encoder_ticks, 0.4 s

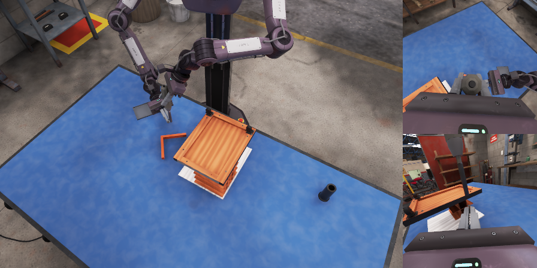R joints 32 40 -104 69 52 15 -110, 502 -118 179, 76 64 -12, 63 -77 -10, 2. L joints 59 18 -66 88 -61 -27 76, 537 -103 363, 29 -52 -81, -87 -50 0, 29. Torso joints 939. Base. Camera 1208 247 1186, -54 -16 -83, -23 97 -4
2409,2498,868,2834,2640,2217,802,2,2718,2251,1303,3048,1354,1736,2915,29,939,0,0,2048

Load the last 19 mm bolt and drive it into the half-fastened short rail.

2411,2435,879,2753,2653,2239,766,4,2719,2251,1303,3049,1352,1736,2916,0,939,0,0,2048
